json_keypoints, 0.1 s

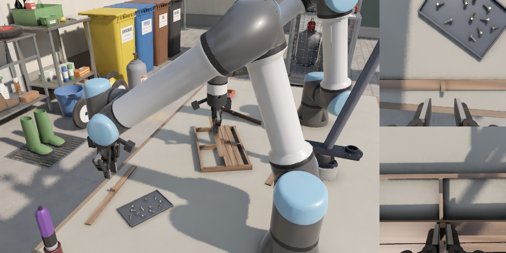R 404 -18 860, 1 -1 -100, 43 -90 1, 7. L 638 362 854, 0 0 -100, -9 100 0, 30. Camera 72 1046 1454, 34 -82 -47, -93 -38 -2
{"right": {"points": [403.3, -16.9, 980.0, 398.2, -5.6, 859.9, 409.8, -29.8, 860.2]}, "left": {"points": [638.0, 362.3, 974.4, 635.4, 387.5, 854.4, 639.8, 337.3, 854.4]}}

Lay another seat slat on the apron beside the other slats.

{"right": {"points": [400.7, -15.8, 961.4, 396.9, -6.4, 841.4, 405.7, -24.4, 841.4]}, "left": {"points": [637.9, 362.5, 974.3, 635.4, 387.6, 854.3, 639.8, 337.4, 854.3]}}
